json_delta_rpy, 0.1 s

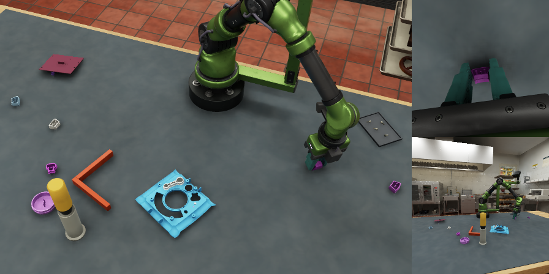R 177 346 19, -13 -12 -98, -64 77 -1, 29. Camera 990 333 993, -61 -23 -76, -35 94 0

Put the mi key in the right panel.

{"arm": {"position": {"x": 0.1, "y": 0.0, "z": 1.3}, "rotation": {"roll": 0.0, "pitch": -0.1, "yaw": 0.3}, "grip": 0.29}}
